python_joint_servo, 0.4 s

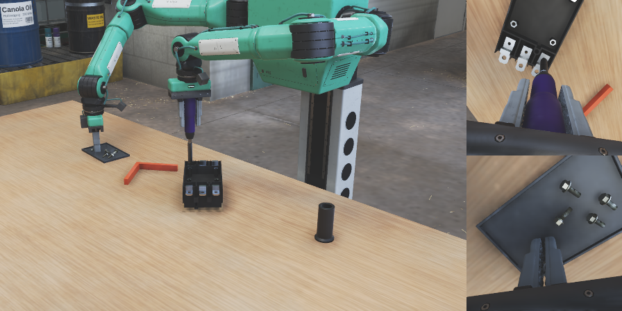R joints 91 64 -122 94 -92 59 61, 546 -465 775, -1 0 -100, 51 86 0, 4. L joints 97 13 -100 100 95 -80 145, 516 -42 959, 0 0 -100, 87 -50 0, 34. Torso joints 627. Camera 1588 1117 1479, -68 -63 -37, -68 73 1
right.servo_j([1.582, 1.122, -2.128, 1.633, -1.605, 1.029, 1.058])
right.gripper.move(0.004)
left.servo_j([1.686, 0.231, -1.748, 1.737, 1.655, -1.402, 2.535])
left.gripper.move(0.034)
torso.move(0.627)

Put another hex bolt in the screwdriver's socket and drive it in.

right.servo_j([1.598, 1.133, -2.121, 1.648, -1.604, 1.051, 1.060])
right.gripper.move(0.000)
left.servo_j([1.688, 0.236, -1.747, 1.747, 1.654, -1.404, 2.540])
left.gripper.move(0.000)
